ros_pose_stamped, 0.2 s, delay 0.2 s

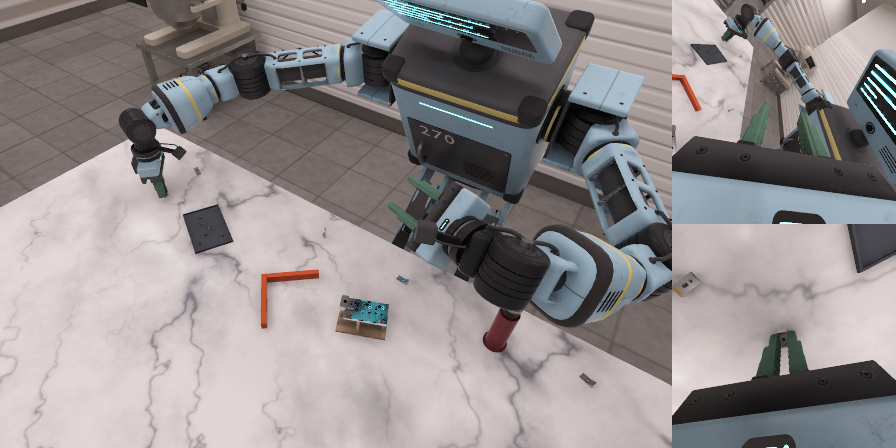R 537 -647 17, -1 0 -100, 69 72 0, 12. L 517 64 356, -41 -89 -17, -70 19 69, 40. Base. Camera 989 261 798, -58 -40 -71, -58 81 1
right_pose: {position: {x: 0.5371, y: -0.6467, z: 0.0174}, orientation: {x: -0.374, y: -0.928, z: 0.001, w: 0.003}}
right_gripper: {position: 0.0116}
left_pose: {position: {x: 0.5172, y: 0.0635, z: 0.3557}, orientation: {x: 0.627, y: -0.440, z: 0.114, w: 0.633}}
left_gripper: {position: 0.0398}
base: {forward: 0.0000, left: 0.0000, turn_left: 0.000}

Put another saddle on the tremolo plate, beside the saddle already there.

right_pose: {position: {x: 0.5359, y: -0.6461, z: 0.0267}, orientation: {x: -0.374, y: -0.927, z: 0.001, w: 0.003}}
right_gripper: {position: 0.0000}
left_pose: {position: {x: 0.5170, y: 0.0634, z: 0.3556}, orientation: {x: 0.627, y: -0.440, z: 0.114, w: 0.633}}
